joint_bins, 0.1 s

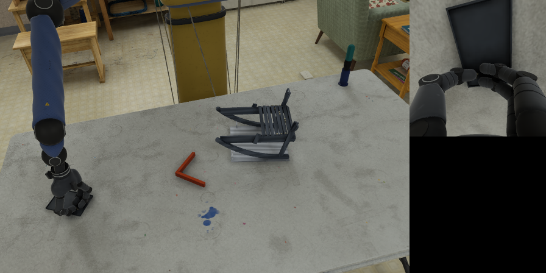R joints 72 45 -111 48 -53 9 -38, 845 -665 5, 4 -4 -100, -75 66 -6, 4, tips 0 -14 159, 15 13 159, -15 13 159. Torso joints 902. Base. Camera 1745 -294 1038, -74 11 -66, 21 98 -7

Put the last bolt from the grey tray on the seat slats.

128 128 128 128 128 128 128 9 128 128 128 128 128 128 128 128 129 128 128 128 128
